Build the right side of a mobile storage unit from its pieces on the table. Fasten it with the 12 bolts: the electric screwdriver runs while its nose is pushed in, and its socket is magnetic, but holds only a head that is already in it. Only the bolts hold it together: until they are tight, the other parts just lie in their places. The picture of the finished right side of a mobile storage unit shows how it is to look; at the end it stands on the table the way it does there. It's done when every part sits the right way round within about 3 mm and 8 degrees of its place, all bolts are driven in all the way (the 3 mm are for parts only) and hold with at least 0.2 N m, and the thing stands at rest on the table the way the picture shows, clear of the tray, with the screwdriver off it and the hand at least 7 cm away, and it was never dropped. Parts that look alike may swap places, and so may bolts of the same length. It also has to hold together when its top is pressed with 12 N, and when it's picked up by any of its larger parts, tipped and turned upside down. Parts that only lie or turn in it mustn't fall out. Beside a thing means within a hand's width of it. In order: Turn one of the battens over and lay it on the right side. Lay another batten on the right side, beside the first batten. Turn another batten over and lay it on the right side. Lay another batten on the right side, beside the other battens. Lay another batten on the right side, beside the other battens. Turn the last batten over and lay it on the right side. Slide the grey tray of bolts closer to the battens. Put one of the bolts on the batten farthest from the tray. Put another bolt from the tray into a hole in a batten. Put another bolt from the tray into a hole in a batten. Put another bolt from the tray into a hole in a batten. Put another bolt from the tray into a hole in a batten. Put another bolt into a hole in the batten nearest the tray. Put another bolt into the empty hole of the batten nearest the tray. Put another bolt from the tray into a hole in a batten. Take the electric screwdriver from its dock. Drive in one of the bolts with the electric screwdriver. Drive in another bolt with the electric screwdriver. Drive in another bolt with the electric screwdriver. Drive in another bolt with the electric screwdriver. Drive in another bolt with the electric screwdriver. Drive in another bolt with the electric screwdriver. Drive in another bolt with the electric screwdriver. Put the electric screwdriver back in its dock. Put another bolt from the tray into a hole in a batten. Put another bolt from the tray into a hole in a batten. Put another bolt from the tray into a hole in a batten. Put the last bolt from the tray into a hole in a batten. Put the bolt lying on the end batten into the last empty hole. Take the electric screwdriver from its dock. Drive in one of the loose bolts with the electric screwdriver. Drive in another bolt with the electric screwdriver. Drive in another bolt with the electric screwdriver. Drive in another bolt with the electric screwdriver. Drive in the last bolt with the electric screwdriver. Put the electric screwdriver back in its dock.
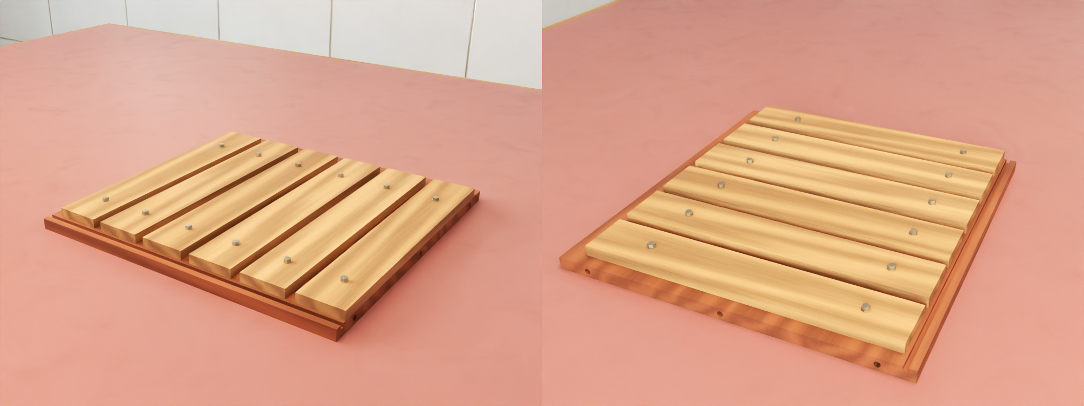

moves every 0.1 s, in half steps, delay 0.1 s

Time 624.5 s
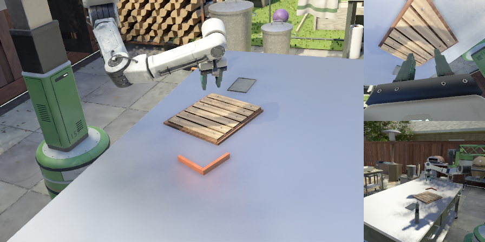C530 R510652569490595530404499473049e437621547

R511486606496458497500
R512496608496456497500
R512500608496456497500e565502532
R512500608496456497500
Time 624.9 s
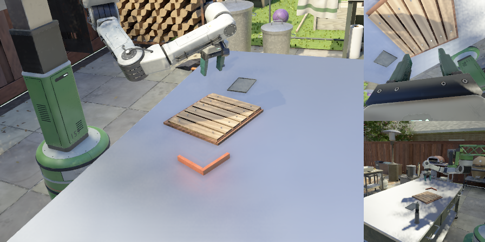C530 R513648590484596523416499446062e449618550

R512500608497458495500
R512500608497458495500
R512498608497458495500
R512498608497456495500
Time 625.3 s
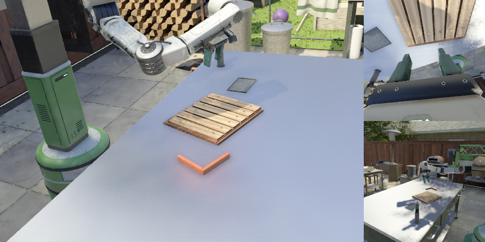C530 R516648613481597514437499422062e464617558

R513500610497456495500e573492564
R513500610499458494500
R515500609499458494500
R514500607499458494500
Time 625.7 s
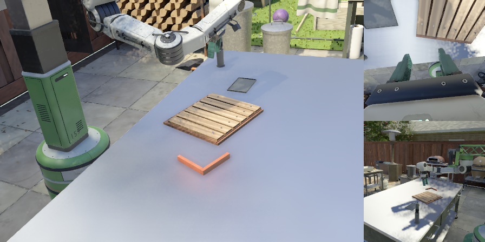C530 R519648636481598506464499407062e479615572

R515502609499456494500
R515502609501456493500e556490588
R516500611501458493500
R514498612502458495500
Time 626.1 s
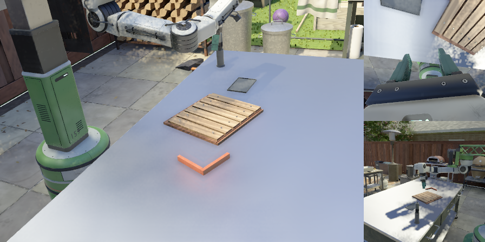C530 R522649659485599500495499400062e492611589

R514498612502456495500
R515500609504456494500
R516500611504458494500
R516500611504458494500
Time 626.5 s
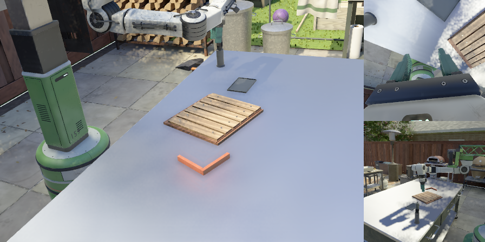C530 R525649682489599497527500404062e501607609

R516500611504458494500
R516500611505458493500
R516498611505456493500
R514498607504458494500e496490603
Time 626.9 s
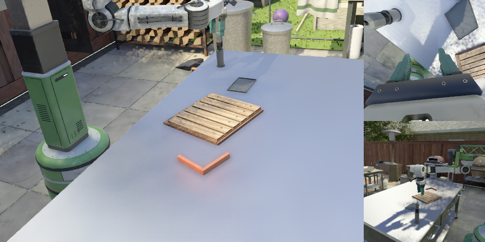C530 R528649706494600496555500416062e504603631

R513500601504462496500
R511500588504466496500
R509496572504472496500
R508498552505480497500
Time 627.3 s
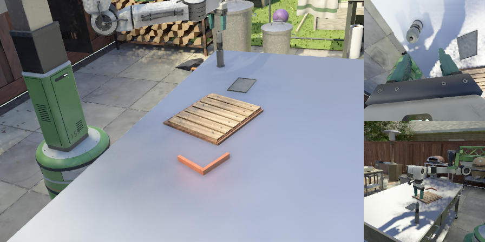C530 R531649727498600498576500435062e502600652

R506500535504486498500
R504504521
R500510509
R499512503
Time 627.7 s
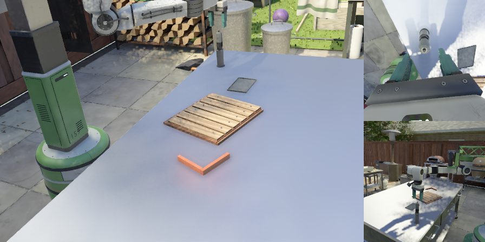C530 R532649736499600500583500444062e500599660

hold
R502502499500500500500
hold
hold
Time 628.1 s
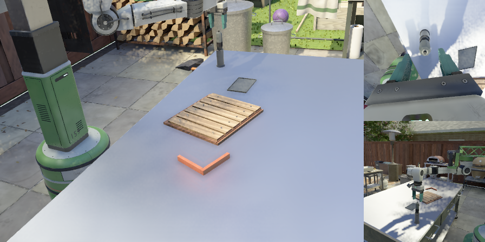C530 R533650736500600500583500444062e500600660

hold
hold
hold
hold
